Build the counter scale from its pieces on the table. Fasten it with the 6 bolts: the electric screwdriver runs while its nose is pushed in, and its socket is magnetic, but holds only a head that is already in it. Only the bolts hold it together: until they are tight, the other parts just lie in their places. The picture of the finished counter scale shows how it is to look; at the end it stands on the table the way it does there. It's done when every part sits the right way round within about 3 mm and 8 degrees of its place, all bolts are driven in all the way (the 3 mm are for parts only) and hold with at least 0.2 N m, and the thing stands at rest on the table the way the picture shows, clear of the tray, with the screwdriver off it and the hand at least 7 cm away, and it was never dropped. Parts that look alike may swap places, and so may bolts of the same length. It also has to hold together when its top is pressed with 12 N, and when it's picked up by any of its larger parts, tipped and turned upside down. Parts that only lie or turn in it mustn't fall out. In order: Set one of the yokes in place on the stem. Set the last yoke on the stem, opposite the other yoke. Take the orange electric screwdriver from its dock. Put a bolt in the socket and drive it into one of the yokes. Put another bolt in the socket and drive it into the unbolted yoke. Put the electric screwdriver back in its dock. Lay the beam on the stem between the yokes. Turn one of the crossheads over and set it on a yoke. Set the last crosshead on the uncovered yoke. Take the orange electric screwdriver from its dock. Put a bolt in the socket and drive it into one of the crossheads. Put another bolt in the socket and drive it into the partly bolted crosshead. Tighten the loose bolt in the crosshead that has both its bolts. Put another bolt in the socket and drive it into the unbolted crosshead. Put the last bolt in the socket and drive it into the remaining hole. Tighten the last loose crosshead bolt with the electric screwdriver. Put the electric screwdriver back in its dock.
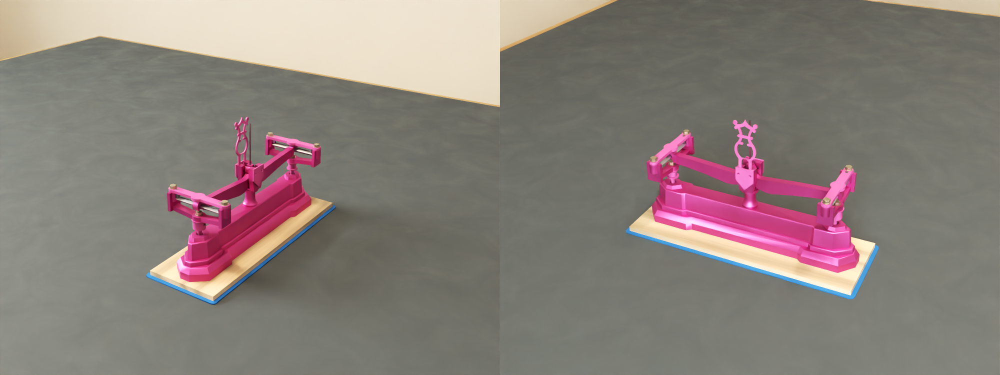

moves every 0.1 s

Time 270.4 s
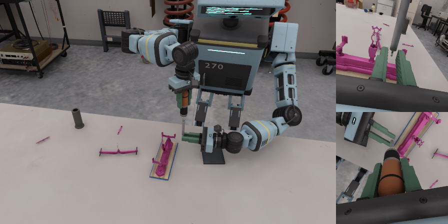C536 R514646458501600499416501446030e462602515 L514686458402500518518501598014e636680485

hold
hold
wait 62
R500497500 L502500500
R500495501 L505499500
R497495503 L509499499
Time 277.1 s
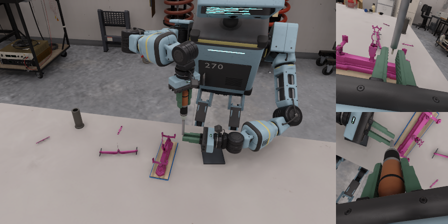C536 R514645458501600499416501446030e462602515 L515686458402500518518501598014e637680485

R493497507 L511500499
R485502513 L512500499
R479508519 L511500498
R474515522 L508500498
R474520522 L505500499
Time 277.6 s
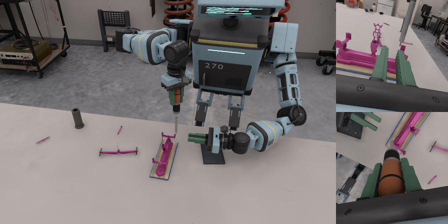C536 R506648466501600499416500446030e453604523 L521686457402500518518501598014e642681486

R479519519 L503500500
R486516513
R493511507
R498506502
R500502500
